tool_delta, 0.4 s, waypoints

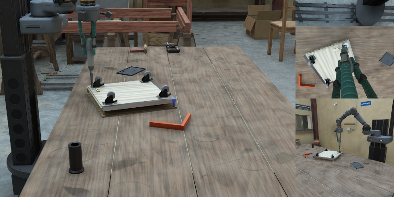R -255 439 1896, 0 100 1, -68 -1 73, 33. Base. Camera 649, 0 33 94, 100 1 0

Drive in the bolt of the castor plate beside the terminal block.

R500500504500500500486
